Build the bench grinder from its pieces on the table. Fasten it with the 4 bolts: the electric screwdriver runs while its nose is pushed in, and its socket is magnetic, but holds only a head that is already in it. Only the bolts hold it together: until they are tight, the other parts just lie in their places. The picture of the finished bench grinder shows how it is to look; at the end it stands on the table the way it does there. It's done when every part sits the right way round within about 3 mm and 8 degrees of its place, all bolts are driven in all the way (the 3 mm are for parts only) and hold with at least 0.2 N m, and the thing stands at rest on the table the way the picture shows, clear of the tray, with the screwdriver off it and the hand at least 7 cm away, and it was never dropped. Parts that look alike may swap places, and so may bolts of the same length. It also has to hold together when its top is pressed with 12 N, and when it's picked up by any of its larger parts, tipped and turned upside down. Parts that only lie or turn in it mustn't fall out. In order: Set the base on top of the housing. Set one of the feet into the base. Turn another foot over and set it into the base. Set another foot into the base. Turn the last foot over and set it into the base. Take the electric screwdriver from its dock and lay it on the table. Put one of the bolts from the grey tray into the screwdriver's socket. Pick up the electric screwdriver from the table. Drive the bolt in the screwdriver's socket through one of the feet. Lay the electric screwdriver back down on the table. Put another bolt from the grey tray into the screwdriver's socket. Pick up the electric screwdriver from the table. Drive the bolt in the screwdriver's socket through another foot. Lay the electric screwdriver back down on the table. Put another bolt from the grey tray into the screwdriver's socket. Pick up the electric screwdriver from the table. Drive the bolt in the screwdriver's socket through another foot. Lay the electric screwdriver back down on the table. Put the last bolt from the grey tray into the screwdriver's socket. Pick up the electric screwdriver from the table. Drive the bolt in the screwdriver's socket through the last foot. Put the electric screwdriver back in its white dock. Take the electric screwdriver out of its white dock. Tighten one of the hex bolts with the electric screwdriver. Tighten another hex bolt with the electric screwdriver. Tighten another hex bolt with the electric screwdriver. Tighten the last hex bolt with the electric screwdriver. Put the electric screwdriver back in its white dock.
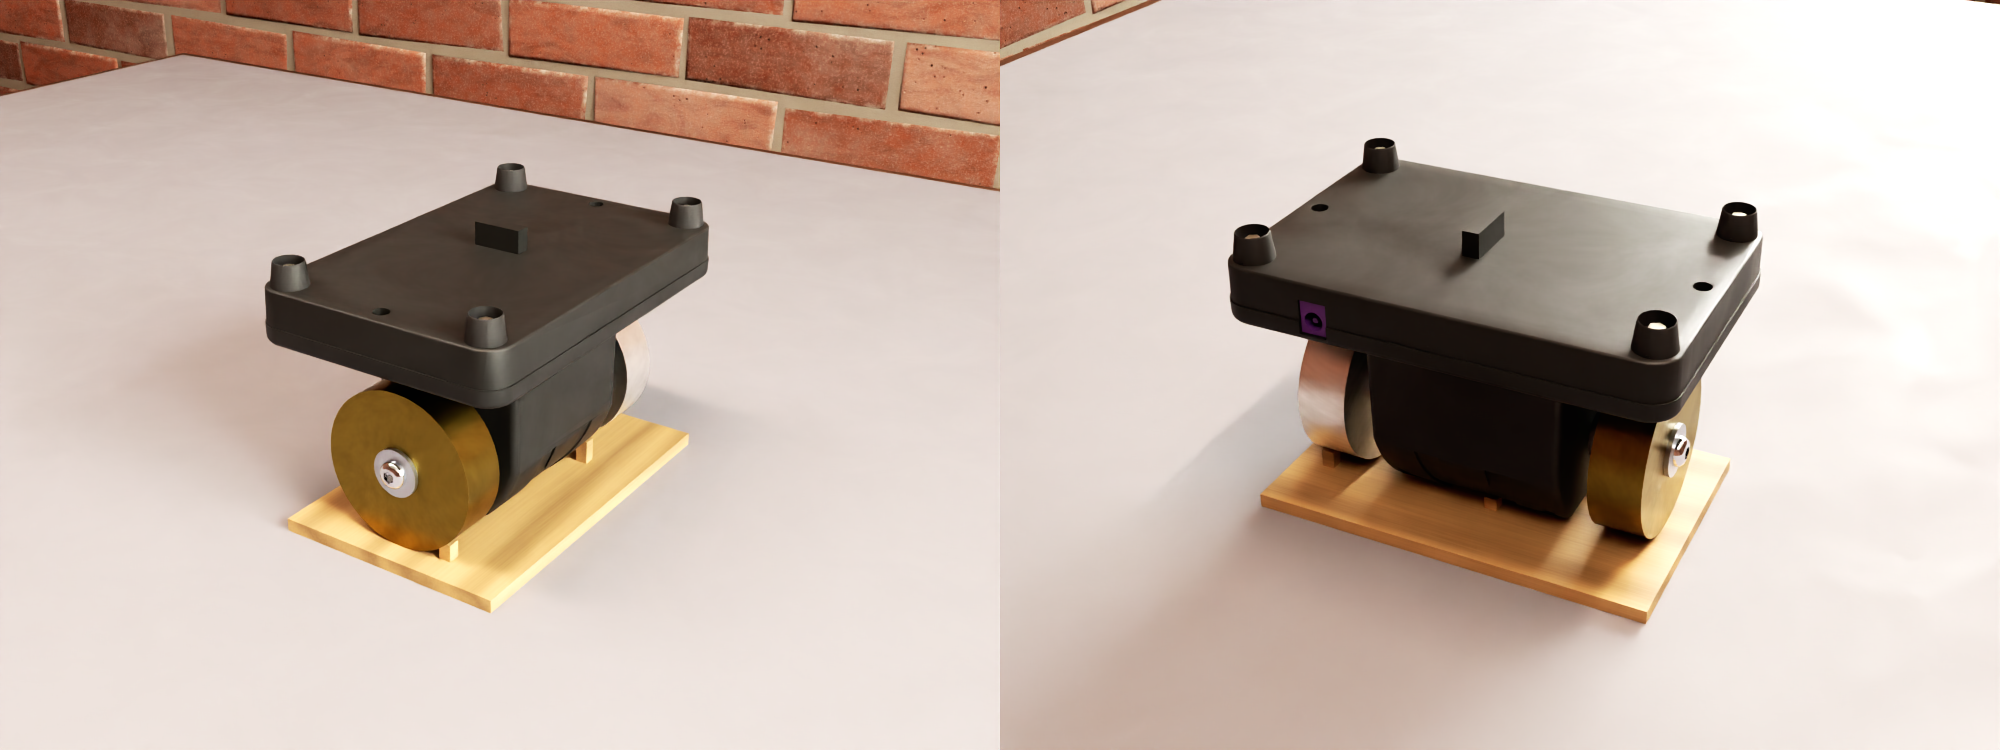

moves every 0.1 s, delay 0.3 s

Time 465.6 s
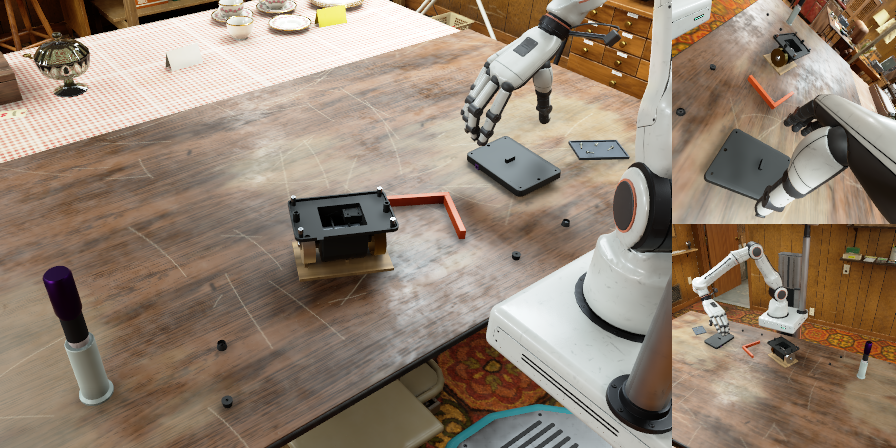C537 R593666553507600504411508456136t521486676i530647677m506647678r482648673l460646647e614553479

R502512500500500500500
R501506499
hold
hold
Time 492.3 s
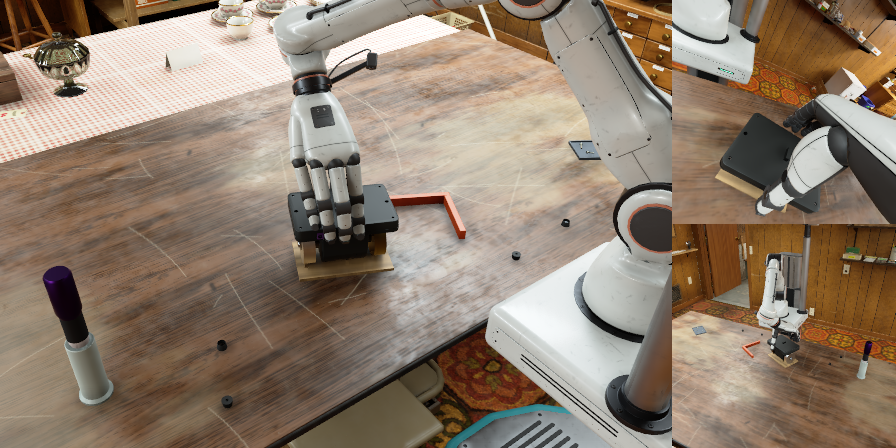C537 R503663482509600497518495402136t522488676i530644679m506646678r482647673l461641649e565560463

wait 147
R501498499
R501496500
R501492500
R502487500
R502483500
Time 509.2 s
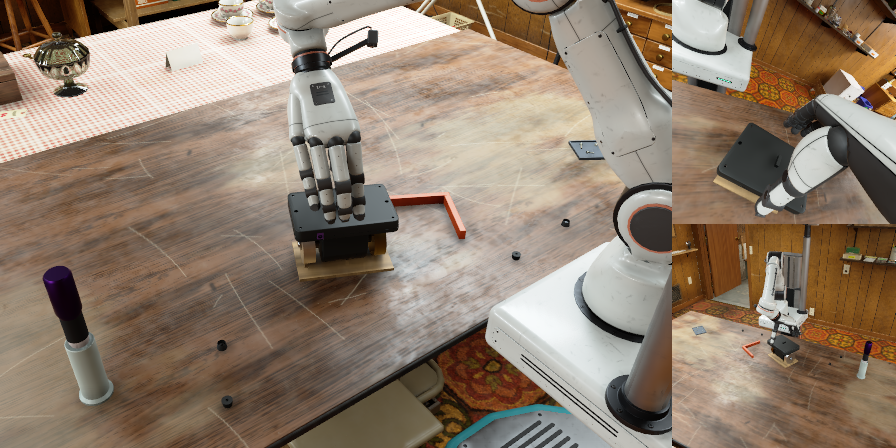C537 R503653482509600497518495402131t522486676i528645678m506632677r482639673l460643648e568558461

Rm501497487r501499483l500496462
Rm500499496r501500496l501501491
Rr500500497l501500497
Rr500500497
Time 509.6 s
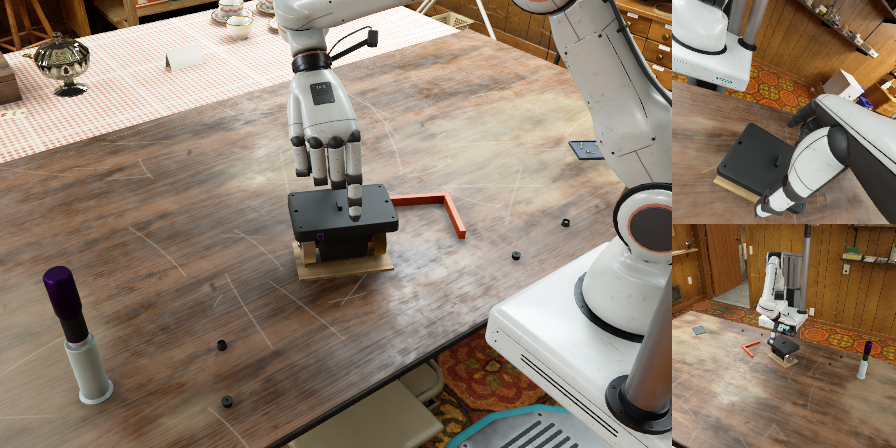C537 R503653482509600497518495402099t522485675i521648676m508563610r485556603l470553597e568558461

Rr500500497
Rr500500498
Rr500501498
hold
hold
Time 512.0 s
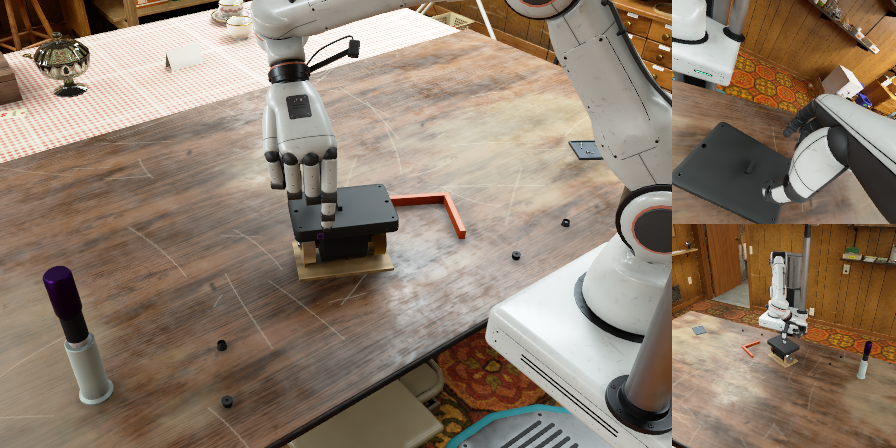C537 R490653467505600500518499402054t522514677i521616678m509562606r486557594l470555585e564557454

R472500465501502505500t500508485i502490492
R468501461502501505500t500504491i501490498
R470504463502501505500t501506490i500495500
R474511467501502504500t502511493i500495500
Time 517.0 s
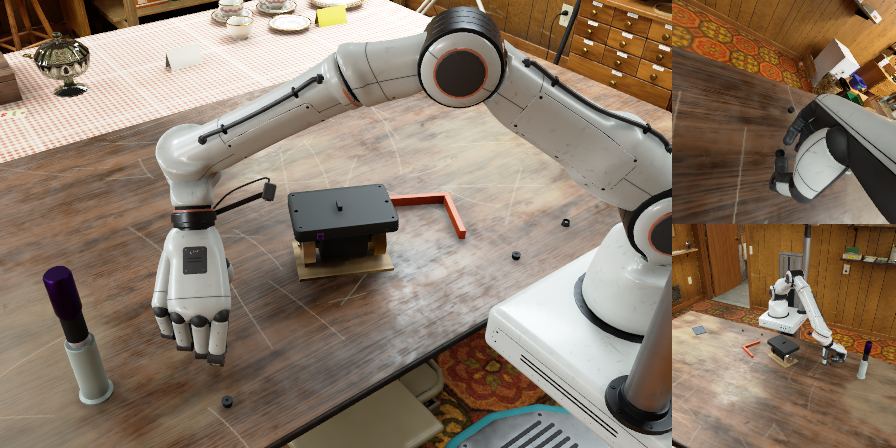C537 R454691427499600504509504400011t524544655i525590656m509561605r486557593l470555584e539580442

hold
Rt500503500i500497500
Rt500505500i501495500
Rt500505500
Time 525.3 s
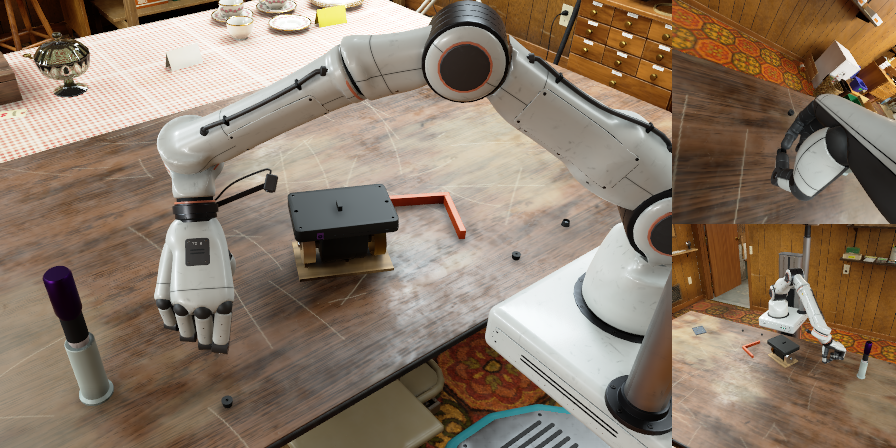C537 R456685429499600504512504401000t525550655i526581657m509562600r486557589l470557580e541577443

R525477530500489499500
R526477531500488499500
R526476532500488499500
R525476532500488498500
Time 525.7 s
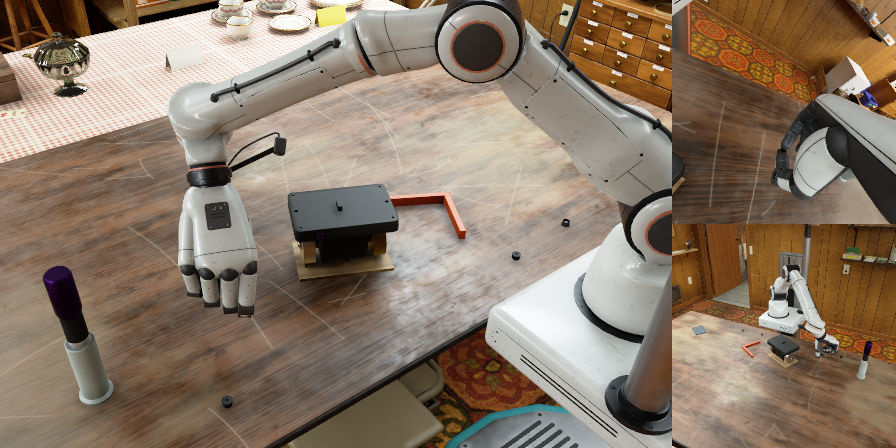C537 R464677439498600503525504403000t525550655i526581657m509562600r486557589l470557580e544573446

R525477531500488498500
R524479530501489499500
R523481528501490498500
R519487523500491498500
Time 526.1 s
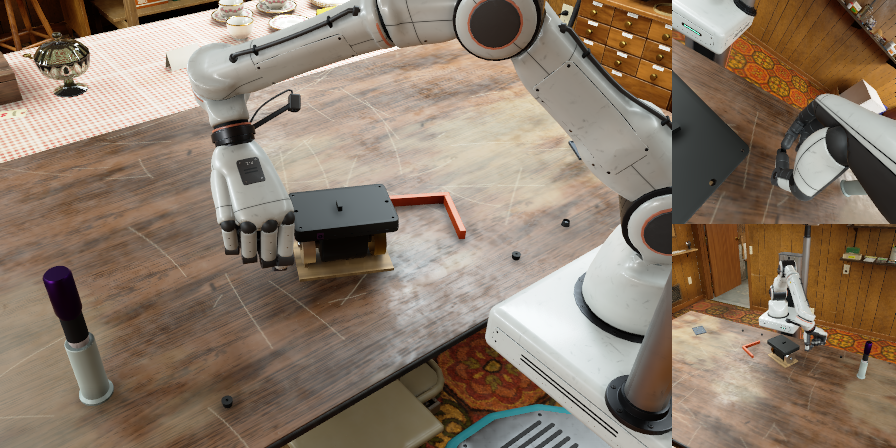C537 R475666453498600502542503409000t525550655i526581657m509562600r486557589l470557580e550567450

R514495516500493499500
R509501509501496499500t500502499
R505504504
R502505501
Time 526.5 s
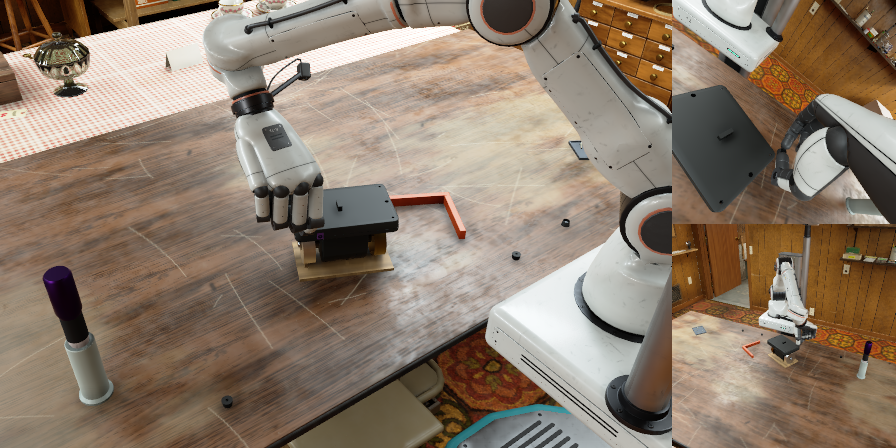C537 R484660464497600502556503417000t525550655i526581657m509562600r486557589l470557580e555564453

R501503500
hold
hold
hold
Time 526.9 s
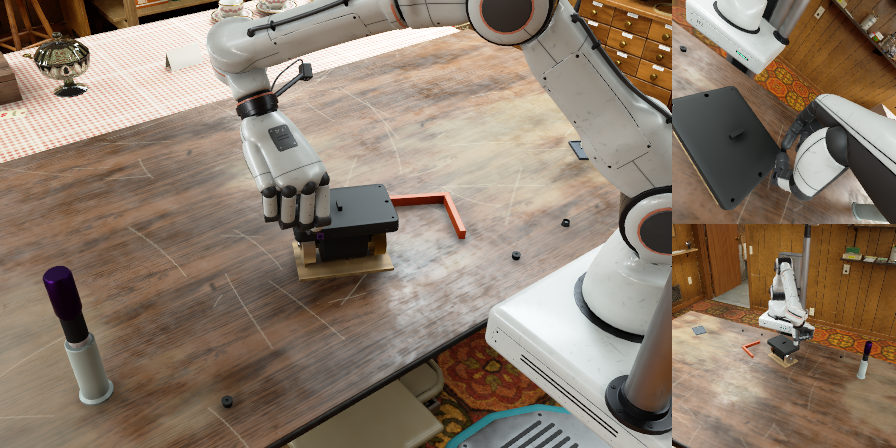C537 R485662466498600502557503418000t525551655i526581657m509562600r486557589l470557580e555564453

hold
hold
hold
Ri500499500
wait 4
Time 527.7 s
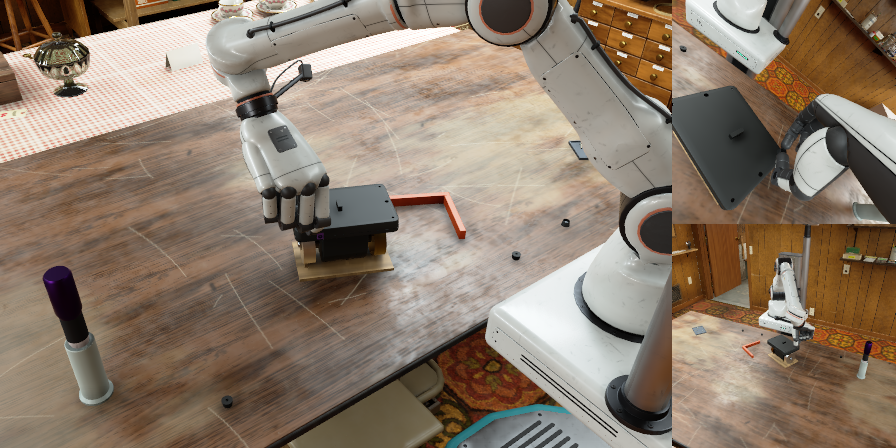C537 R485662466498600503557503418000t525551655i526581657m509562600r486557589l470557580e555564453

Rt500501499
hold
hold
hold
hold
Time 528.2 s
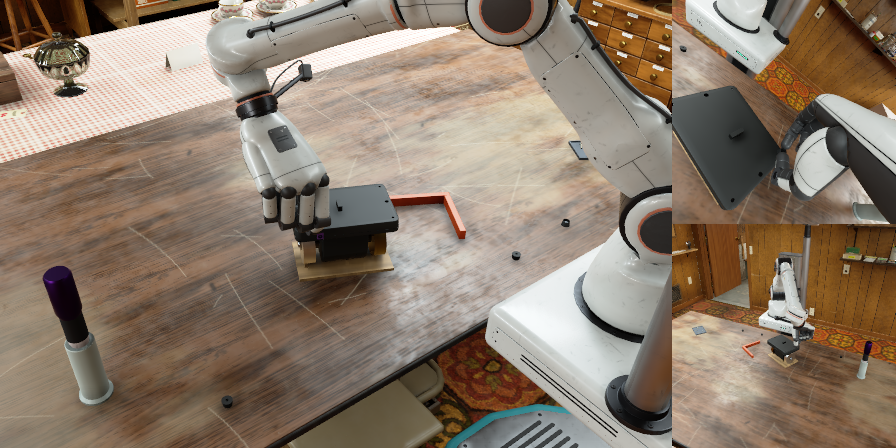C537 R485662466498600503557503418000t525551654i526581657m509562600r486557589l470557580e555564453

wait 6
Ri500498499
hold
hold
hold
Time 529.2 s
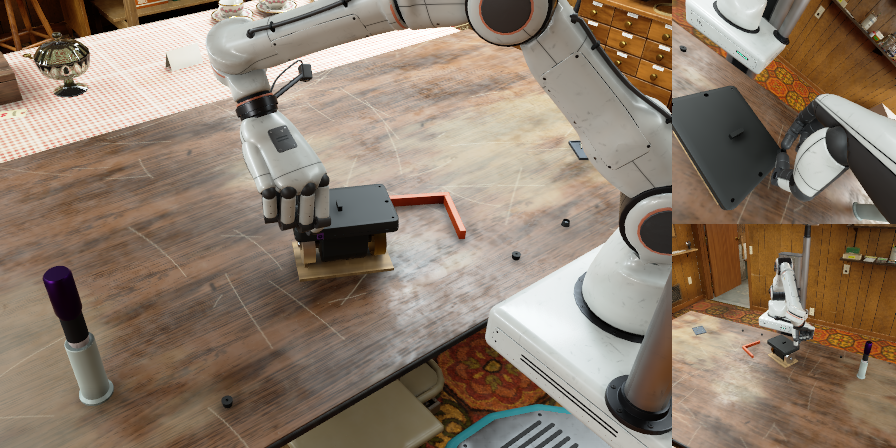C537 R485662466498600503557503418000t525551654i526581657m509562600r486557589l470557580e555564453

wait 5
R501500500499499500500
R501500501498499500500
R501501501498500500500
R501501500
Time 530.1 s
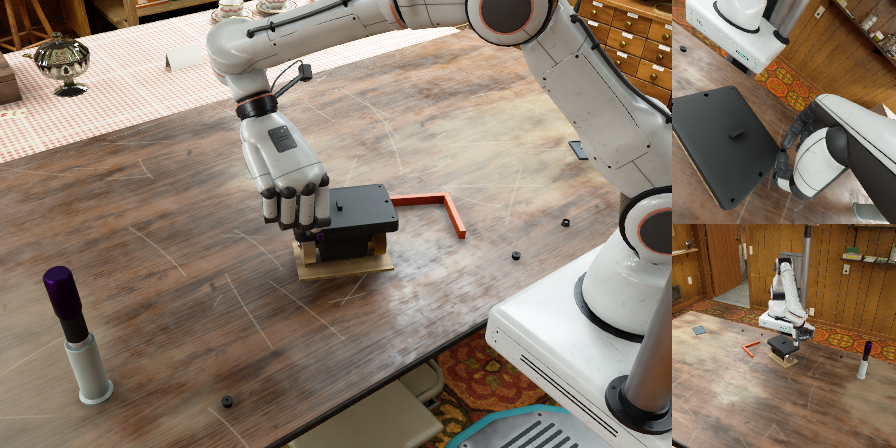C537 R485662466498600503557503418000t525550654i526581657m509562600r486557589l470557580e555564453

Rt500501500
R501500500
hold
hold
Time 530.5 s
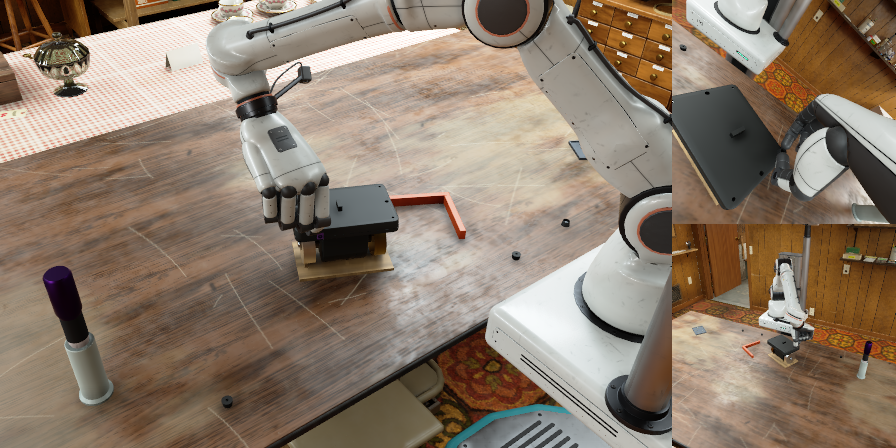C537 R485663466499600500557501418000t525550654i526580657m509562600r486557589l470557580e554565454

Rt500502499
hold
hold
hold
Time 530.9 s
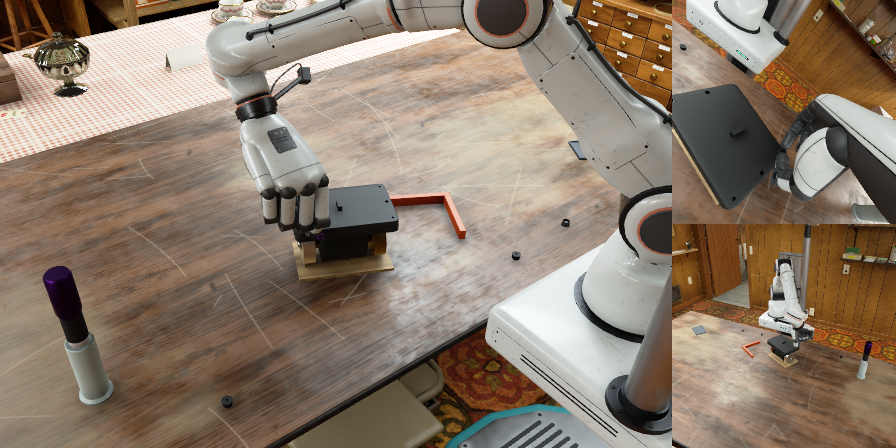C537 R485663466499600500557501418000t524550655i526580657m509562600r486557589l470557580e554565454

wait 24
Rt500501500
Rt500501500i500499500
Rt500499500i500501500
Rt500498500i500502500
Rt500497500i500503500
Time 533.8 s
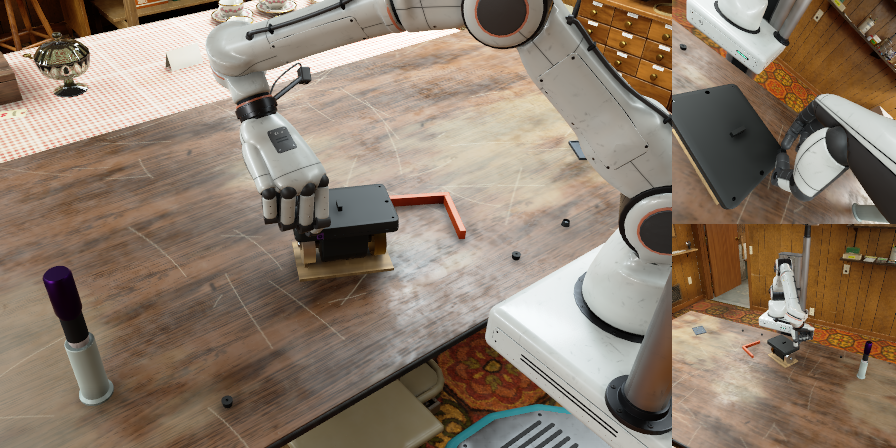C537 R485663466499600500557501418000t524550655i526580657m509562600r486557589l470557580e554565454

Rt500497500i499503500
Rt500496500i499506500m500500503r500500502l500499502
Rt500498500r500500503l500500502
Rm500500503l500500503
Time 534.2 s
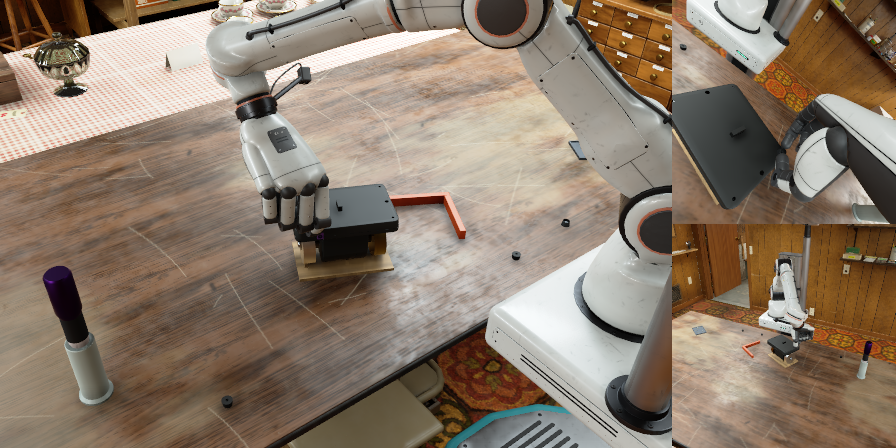C537 R485663466499600500557501418003t524548655i526583657m509562600r486557589l470557580e554565454

Rm500500503r499500503
hold
Rl501499501
hold
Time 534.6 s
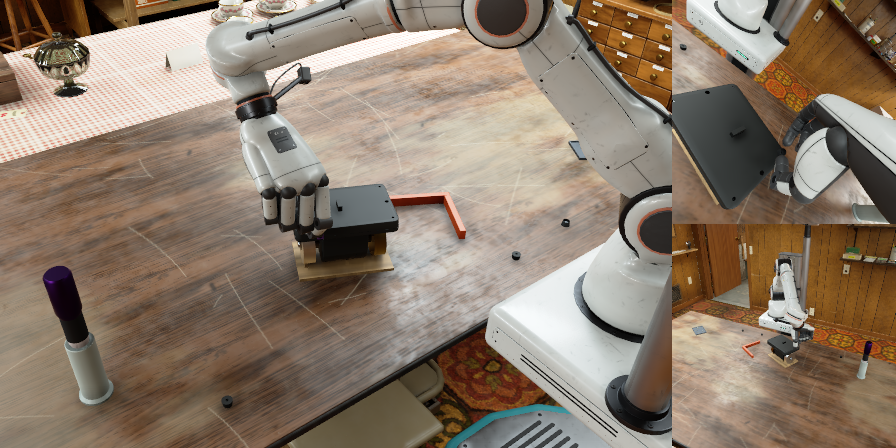C537 R485663466499600500557501418009t524545655i525588657m509562604r486557592l469556583e554565454

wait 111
R501496500
R501494499
R500492497499499500500
R499491493497498501500t500498500i500501500
R497493486495496503500
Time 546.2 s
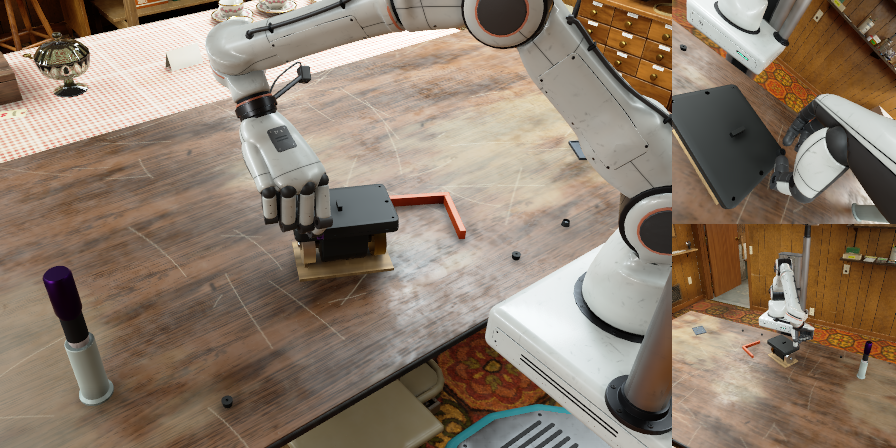C537 R485662466498600500557501418009t524545655i525589657m509562605r486557594l470555584e554565454

R495497480493495504500i500501499
R492504473491493505500
R491510469489491507500
R490513465487491508500
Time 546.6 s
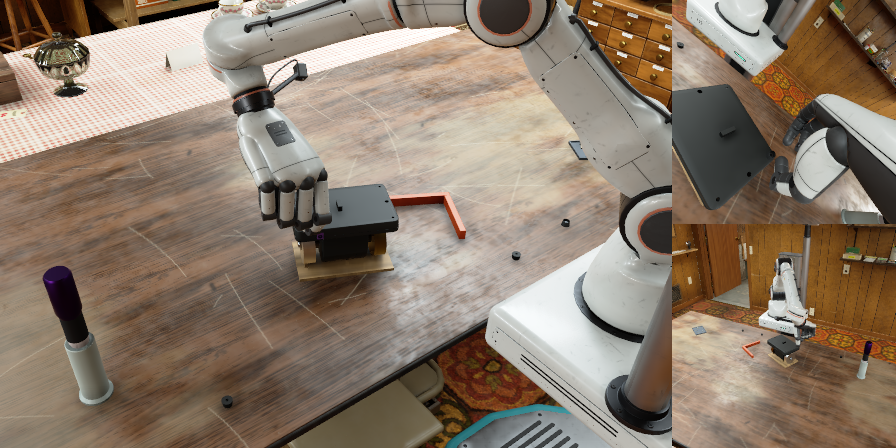C537 R483659461495600495561499421011t524544655i525589657m509562605r486557594l470555584e554565453

R489514463487491508500
R488514463488492509500
R488514463487492509500
R489514464487492509500
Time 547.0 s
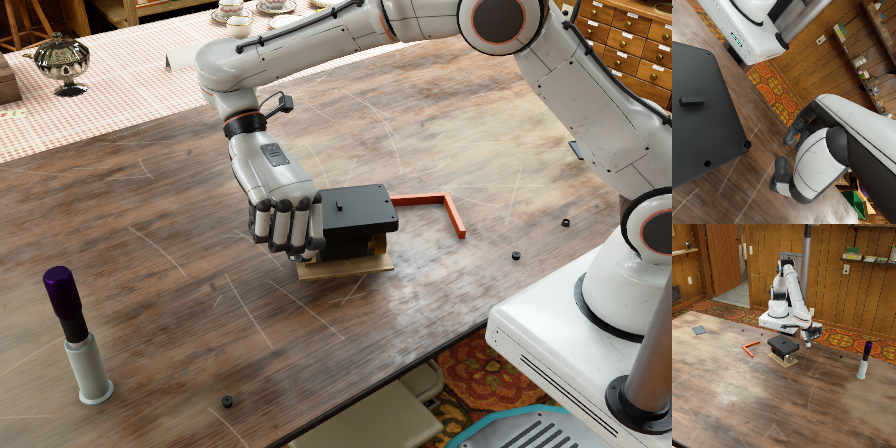C537 R478664446487596477571493430011t524543655i525590656m509562605r486557594l470555584e552566451

R488515463488492510500
R488515462488493510500
R488516462488493510500
R488516462488493510500
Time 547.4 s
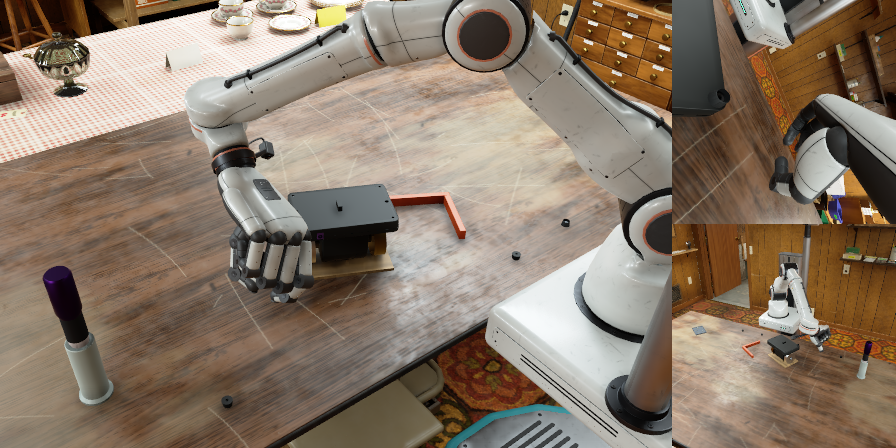C537 R470671426478587456582492443011t524543655i525590656m509562605r486557594l470555584e546572447

R489516462488494510500
R490516467490495510500
R491516473492496509500
R493514481495498506500
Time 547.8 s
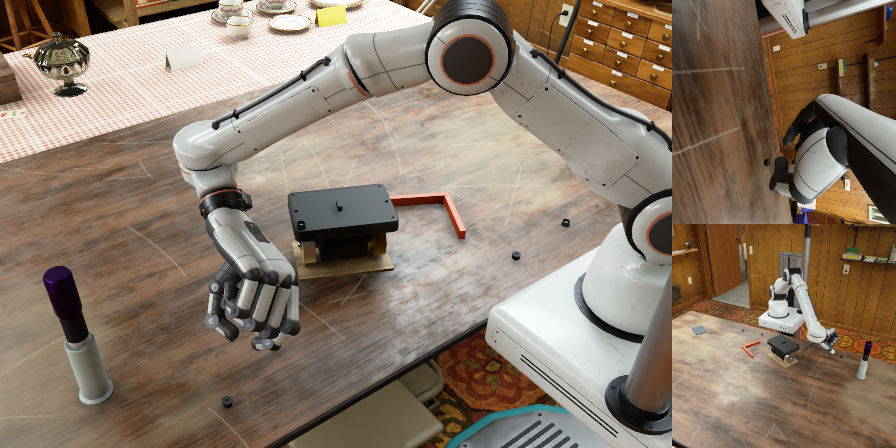C537 R465677410472575440588494453011t524543655i525590656m509562605r486557594l470555584e541577445

R496513487497499504500
R499509494
R501506498499500501500
hold
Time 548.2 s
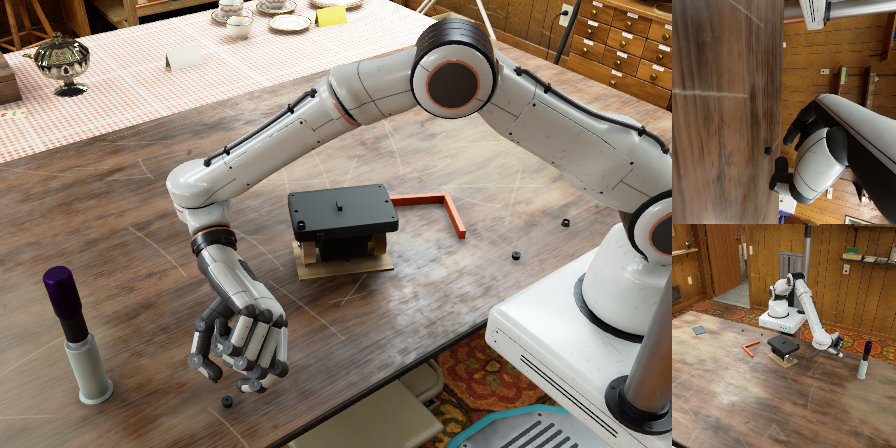C537 R460684398468565431591500458011t524543655i525590656m509562605r486557594l470555584e536584441

R502500501
hold
hold
hold
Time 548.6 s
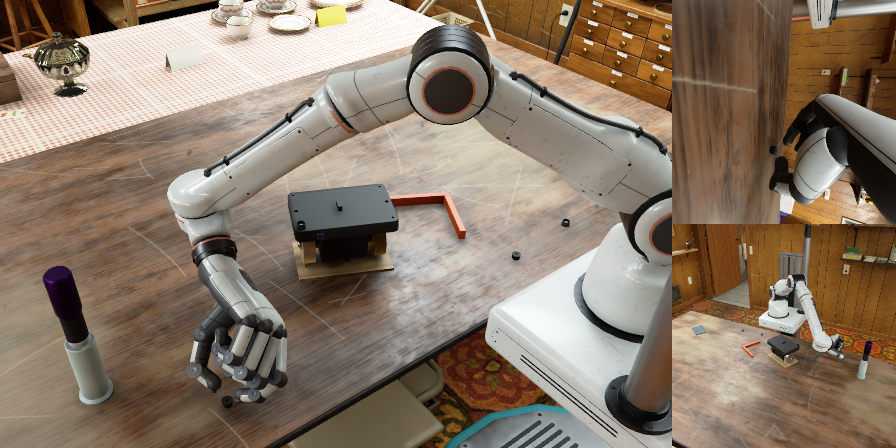C537 R460686398468564430591500458011t524543655i525590656m509562605r486557594l470555584e536585441

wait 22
R501500500
R501501500
R501503500
R501505500
R502505500
R501505500500501500500
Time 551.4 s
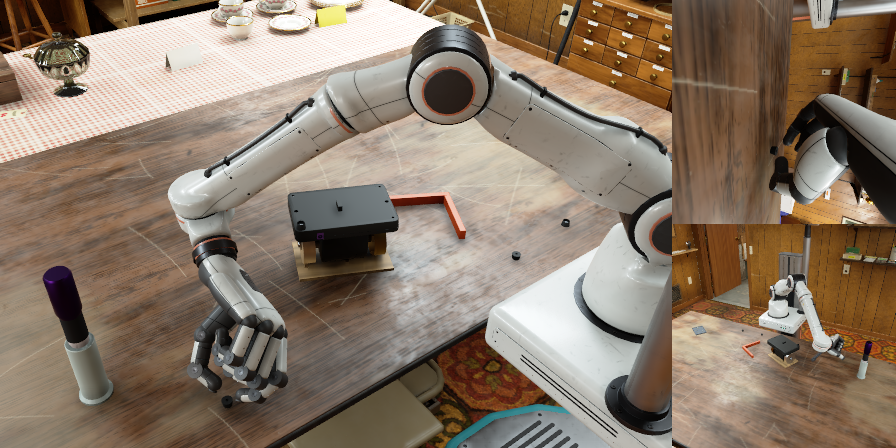C537 R460687398468564431591500458011t524543655i525590656m509562605r486557594l470555584e535585442

R501504500
R501502500
R501500500
hold
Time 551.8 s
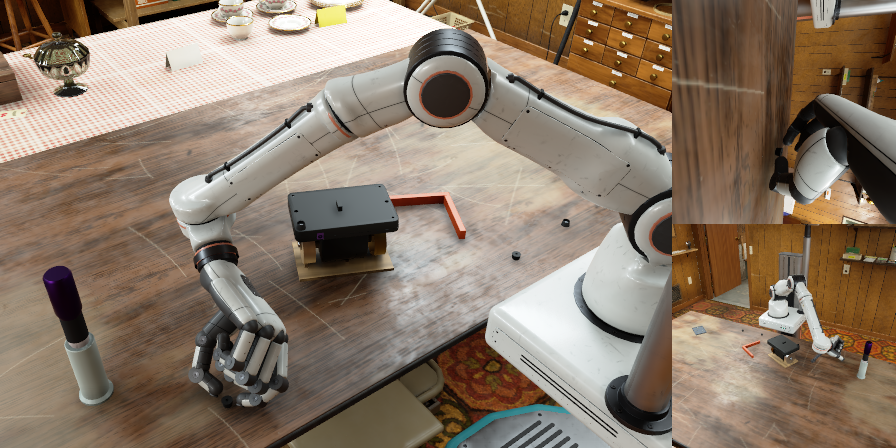C537 R460690398467564431590500457011t524543655i525590656m509562605r486557594l470555584e535587442

Rt500506500i500495500
hold
Ri500495500
Rt500502500i500495500
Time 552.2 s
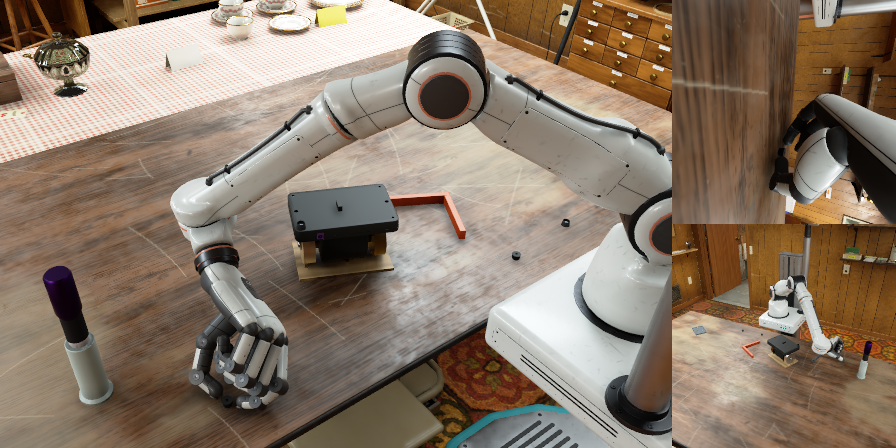C537 R460690398467564431590500457011t524543655i525590656m509562605r486557594l470555584e535587442

Rt500502500i500495500
Rt500502500i500495500
Rt500499500i500499500
Rt501501499i501498499m500500499r500500499l500500499
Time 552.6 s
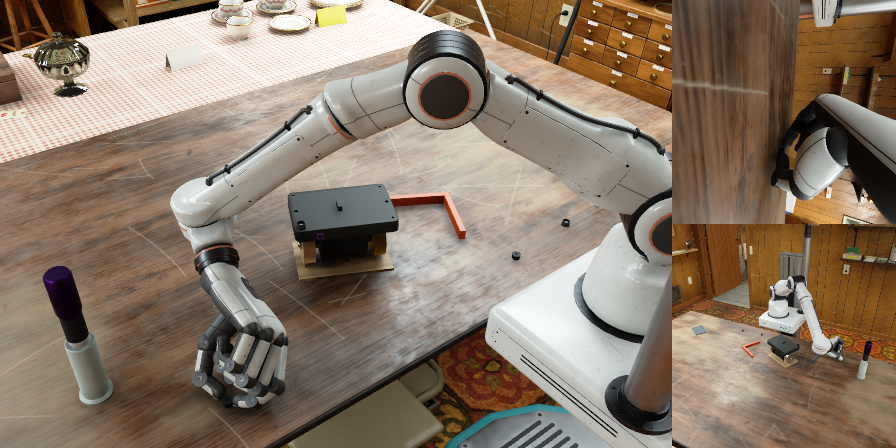C537 R460690398467564431590500457001t524550655i525582657m509562605r486557594l470555584e535587442

R501500500t501503498i501497498m500499495r500500496l501500496
hold
Rt500504499i500496499m500500495r500500496l501501496
Rm500500495r500500496l501501496
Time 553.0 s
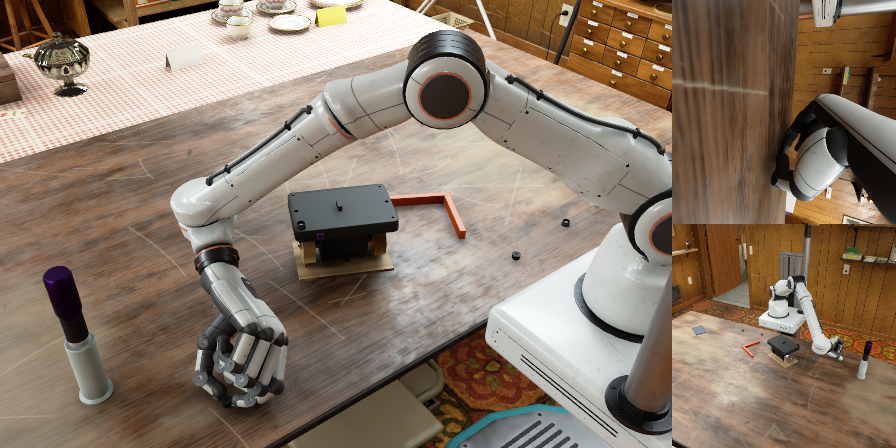C537 R460690398467564431590500457001t524550655i526581657m509562604r486557593l470555584e535587442

R501498500r500501496
R501496500m500500496r500501496l500501497
R501495500t501504498i501496498m500501496r500501496l500501497
R501494500r500501497
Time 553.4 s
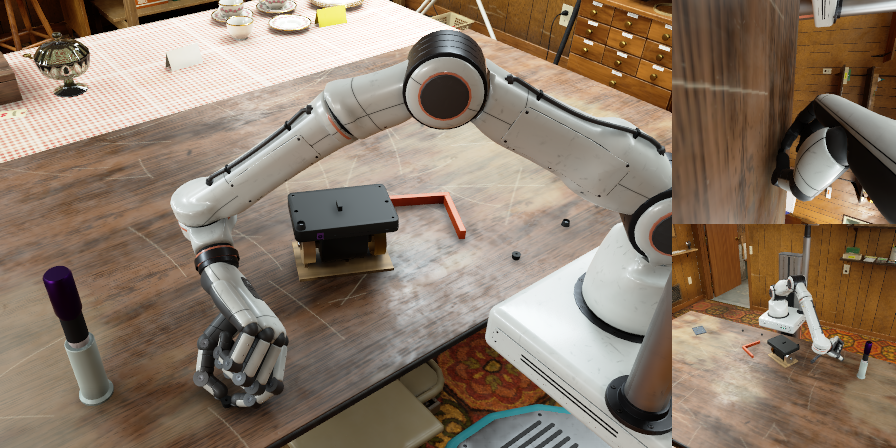C537 R460690398467564431590500457000t524551655i526580657m509561596r486557587l470557578e535587442

R501495500m500502498r500502498l500501498
hold
Rm500501499r499502499
hold
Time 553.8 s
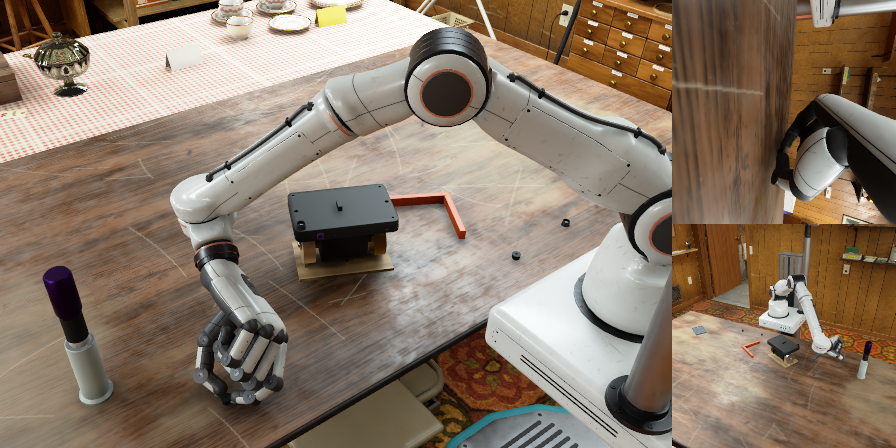C537 R460688398467564431590500457000t525551655i526580657m509563592r486558583l470558575e535586442

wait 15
Rt500504499
hold
hold
hold
hold
